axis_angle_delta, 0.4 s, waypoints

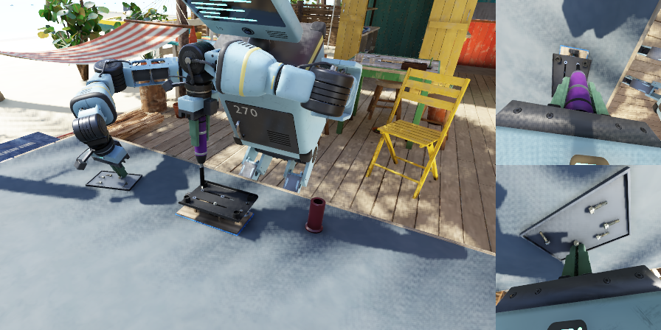R 469 -318 20, -41 -3 -91, 7 -100 0, 3. L 459 -3 216, 0 -1 -100, -100 0 0, 33. Base. Camera 1107 476 566, -78 -40 -47, -47 88 4

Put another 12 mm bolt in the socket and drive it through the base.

right position: 0.0 0.0 0.0; rotation: 0.45 -0.84 -0.29 0.1; gripper: 1.8
left position: 0.0 0.0 0.2; rotation: 0.87 -0.43 -0.23 0.8; gripper: 0.0
base: 0.0 -0.1 0.0
